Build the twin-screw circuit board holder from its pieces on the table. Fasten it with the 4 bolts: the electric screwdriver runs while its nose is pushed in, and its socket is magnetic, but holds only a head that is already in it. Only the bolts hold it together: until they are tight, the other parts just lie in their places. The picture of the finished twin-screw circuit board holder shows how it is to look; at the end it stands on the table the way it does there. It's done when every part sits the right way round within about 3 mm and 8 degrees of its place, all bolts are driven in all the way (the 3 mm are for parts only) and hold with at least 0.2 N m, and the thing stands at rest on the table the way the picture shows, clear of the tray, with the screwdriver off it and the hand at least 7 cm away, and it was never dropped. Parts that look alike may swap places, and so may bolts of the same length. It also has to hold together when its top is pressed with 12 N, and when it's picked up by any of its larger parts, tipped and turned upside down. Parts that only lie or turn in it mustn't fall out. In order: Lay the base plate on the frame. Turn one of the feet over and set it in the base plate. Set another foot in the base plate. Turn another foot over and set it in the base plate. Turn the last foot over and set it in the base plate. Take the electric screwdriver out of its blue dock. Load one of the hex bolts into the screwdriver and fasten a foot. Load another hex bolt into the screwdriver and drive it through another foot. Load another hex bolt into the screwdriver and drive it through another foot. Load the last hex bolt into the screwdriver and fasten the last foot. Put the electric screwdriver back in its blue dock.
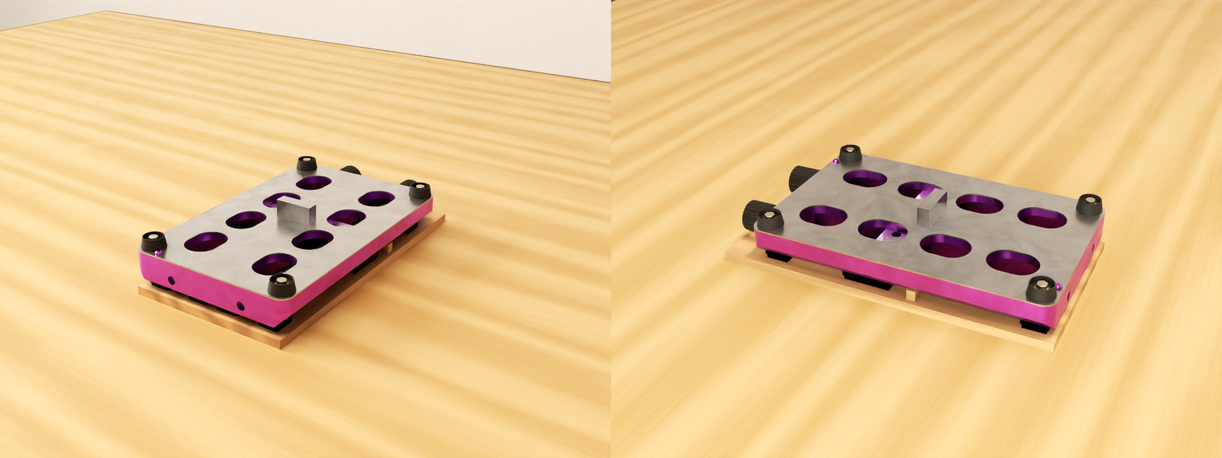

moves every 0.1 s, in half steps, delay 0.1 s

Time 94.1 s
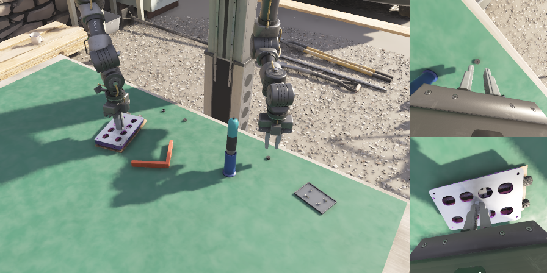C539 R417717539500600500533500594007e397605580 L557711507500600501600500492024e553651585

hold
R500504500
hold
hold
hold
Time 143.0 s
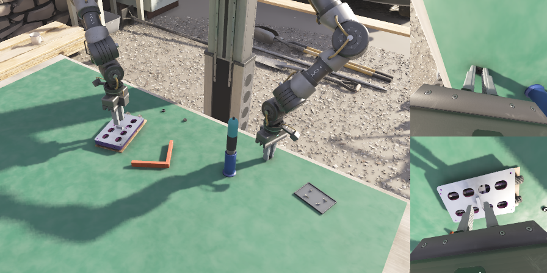C539 R417709539500600500532500595024e392600579 L556724508500600500421500438015e602611509

R495494510491476489500 L498480501
R493488517486460483500 L497466503501502502500
R487482525476442479500 L489452512503508503500
R487480530468430475500e421470571 L480446526507516508500
R485478534461424476500 L460448545508528515500
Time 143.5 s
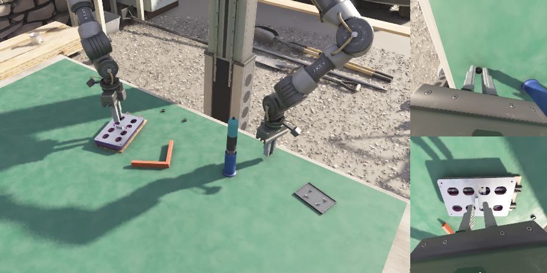C539 R416707542510599492508507599020e383597586 L556718508499600500420500440015e604607508

R488474535456424477500e430484590 L446456563511542522500
R486476536450426480500 L432466578511552528500
R486476536447428482500 L426472583511558530500
R483478536442430485500e461508595 L420472588509558535500
R483480536437434489500e471520594 L420470588507558539500
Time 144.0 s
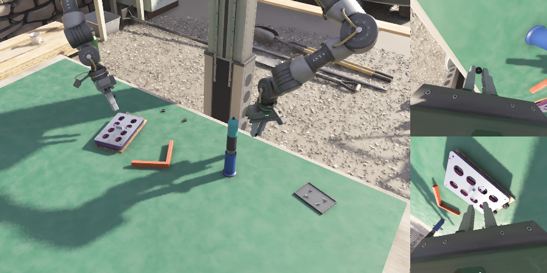C539 R412702551539588472454544577020e367593607 L542708524483598511405487471015e606605507

R482480537432440493500 L419470587503556540500e490516504
R483480539429442495500 L416470584500556543500
R482480537426446498500 L410474573498554544500
R482482537425450499500 L405478562497554545500
R479482540420454503500 L399480554493552546500
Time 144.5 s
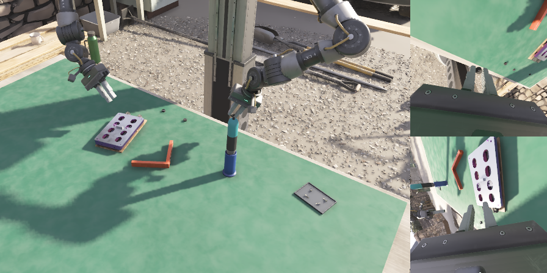C539 R408697559562564456433573511020e362597625 L522701544461588527412456516015e602610509

R479484540418460503500 L393480548490550549500
R479486540416466504500 L392480547488546550500
R479488540415470506500 L391480545485544553500
R480488538413476507500 L391480545482542553500
R483488539412482508500 L391480542481540554500
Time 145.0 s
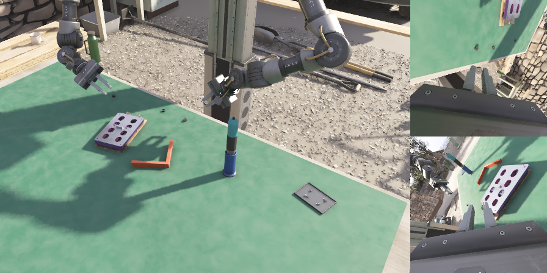C539 R403693569577532445438553443020e367608636 L496697557442571541450430551015e591621511

R492492533422488507500 L391482539479536555500
R501498523434494507500 L393484538478534557500
R515500505453498504500 L392486531476530558500
R525500492472500501500 L391488518476528558500
R527500482 L389492507473524558500
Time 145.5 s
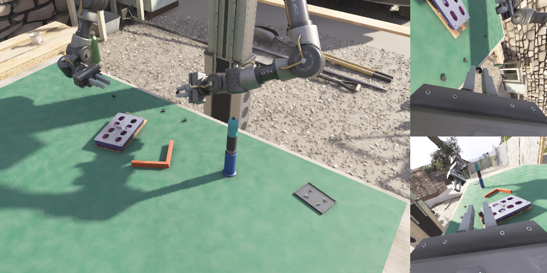C539 R401691576582503443443505418020e383629641 L469692566428548550504431572015e574632515

R521500484496500498500 L385494499472522559500
R512500489 L385496496470518560500
L387496492470516560500
R502500499 L392498488470512560500
L393498484471508558500
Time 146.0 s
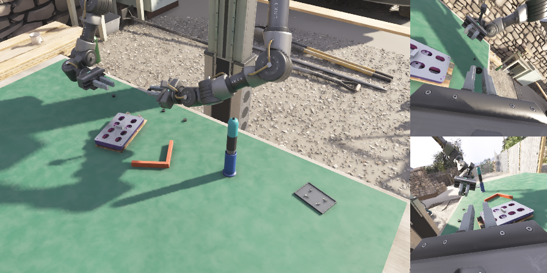C539 R405691573582500443443500418020e386631639 L439691566420519557549466580015e543638521

L401500490475504548500
L411500498480500538500
L427502511487500525500
L441500520
L459500520497498503500
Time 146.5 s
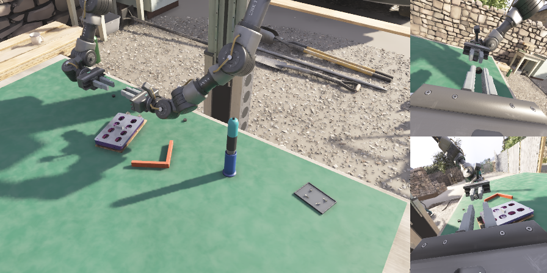C539 R405691573582500443443501418020e386631639 L417691566419500558558499581015e518638534

L473500515
L488502508
hold
hold
L500500500
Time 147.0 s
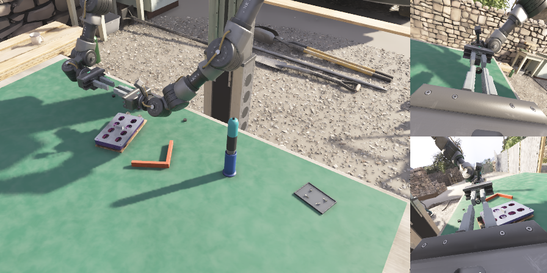C539 R405691573582500443443501418020e386631639 L412691569418501557557500582015e514638538

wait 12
R503500500
R506500498
R510500494
R516500488
R522502486
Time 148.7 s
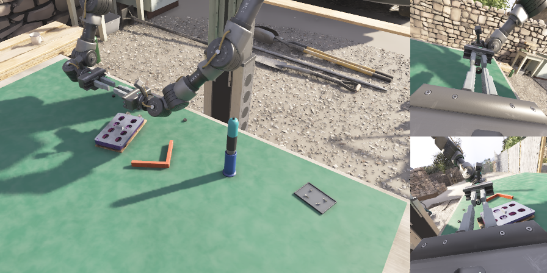C539 R407691572582500443443501418020e386631639 L412691569418501557557500582015e514637538

R525502486
R522502486
R516500491
R509500492
R505500496
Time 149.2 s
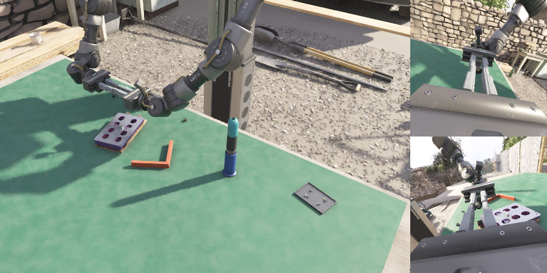C539 R412691569582500443443501418020e386631637 L412691569418500557557500582015e514637538

R503500497
R503498497500500500491
hold
R502500499
R503500500
hold
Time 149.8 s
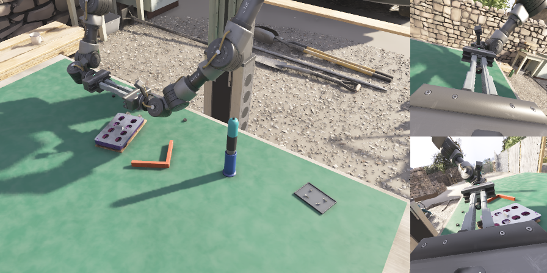C539 R412691569582500443443501418014e386631637 L412691569418500557557500582015e514638537

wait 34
L498498501500500500514
L498498501500500500509
hold
hold
L498500501
R502500499 L502500499
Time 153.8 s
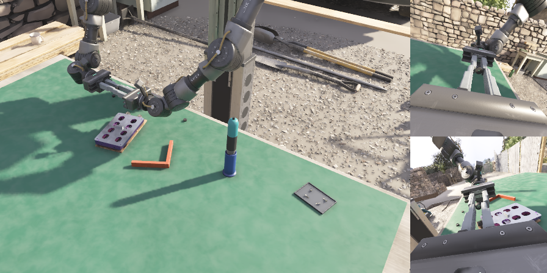C539 R412691569582500443443501418014e386631637 L412691569418501557557500582024e514638537

R500500500 L506500498
R497500503 L518500487
R493498504 L533500477
R493500504503500503500 L551498464
R494504502505500509500 L563496453
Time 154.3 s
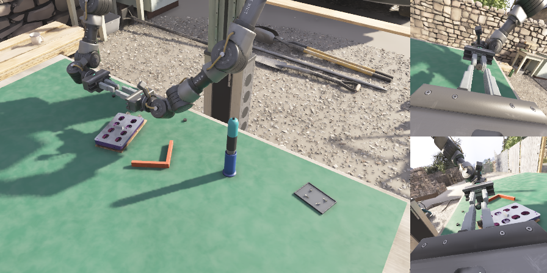C539 R411691569582500443443501418014e386631637 L416691566418501557557500582024e518638535

R497508497511500519500 L561492442
R502514493519500528500e419418480 L545484439
R504518489527502537500 L527476437501502502500
R504528489539502554500e404364454 L508468427
R505536488548500567500e423362448 L490456419
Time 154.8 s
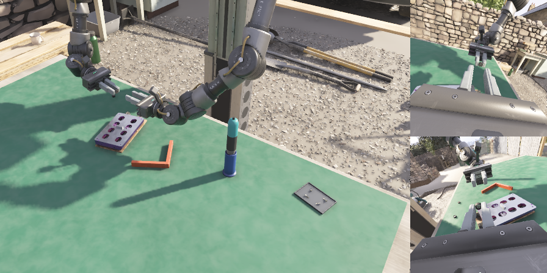C539 R412694567579525444442501419014e373617634 L427687551418500558558499582024e531637522

R506538489554496577500e445382447 L479446409
R508540493560496581500e473420439 L477444406
R505536493558496582500e499456426 L480442404
R502532493558496582500e527486397 L489442406
R498526491552498574500 L506444407
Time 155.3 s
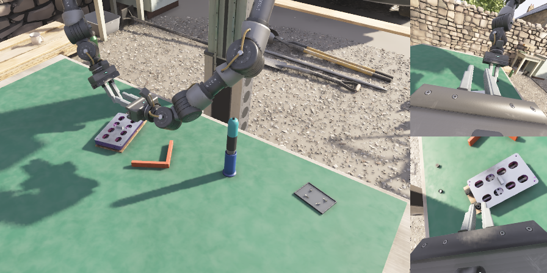C539 R413704565542586471442501418014e362595621 L423674529418500558558499582024e528628512

R496520490545500567500 L522446407
R498514491533500550500 L535446406
R501508492522500534500 L543446409
R500504497512500516500 L548450415
L552452420
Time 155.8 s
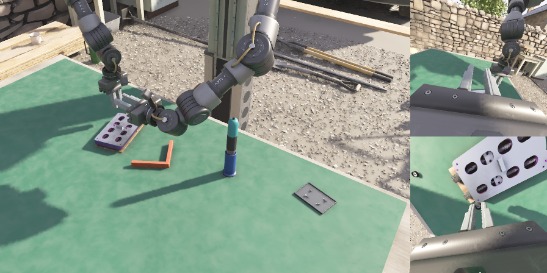C539 R412708563501600499443499418014e375594594 L430661506418500558558499582024e533618500

L563456429
L578462437
L593468445
R504500499 L602474456
L599480467
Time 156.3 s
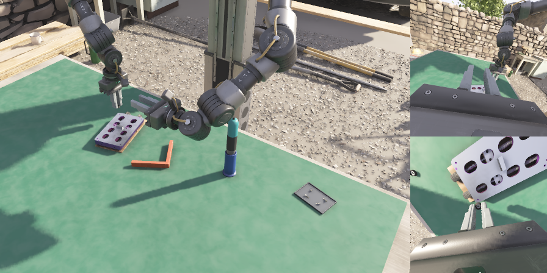C539 R412708563500600500443500418014e377595592 L448652490418500557557499582024e547610491

L585484476
L561490484
L540494491
L519498497
L507500499
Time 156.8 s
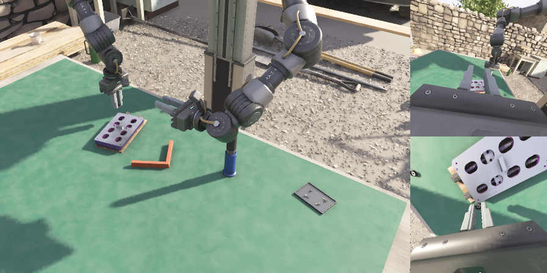C539 R412708563500600500443500418014e377595591 L464649485418500557557499582024e562605489

hold
hold
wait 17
R500504500
R501510502
R500520503
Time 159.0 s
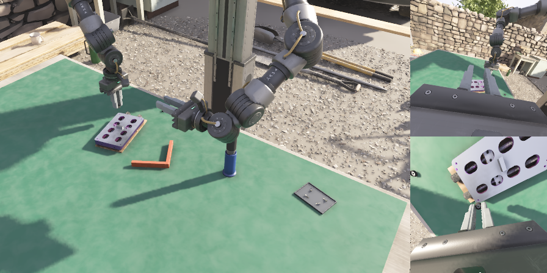C539 R412708563500600500443500418014e378595591 L465649485418500558558499582024e563605489

R500528503
R498532501e511528506
R500532500e510534515
R498526501
R498518501
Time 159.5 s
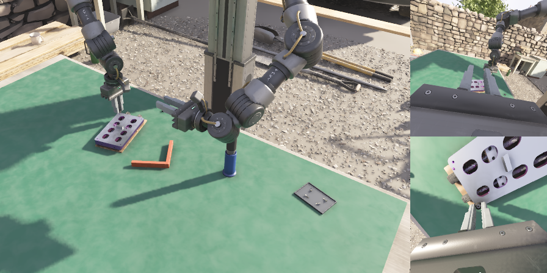C539 R412715564500600500443500418014e380602594 L465649485418500558558499582024e563605489

hold
R500504500
hold
hold
hold
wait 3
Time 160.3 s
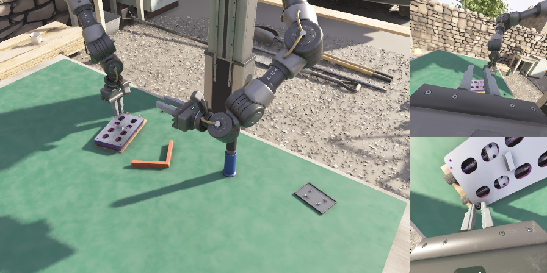C539 R412717564500600500443500418014e380602594 L465649485418500558558499582024e563605489

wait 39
R500504500500500500510
hold
hold
hold
R500498500
R501492502
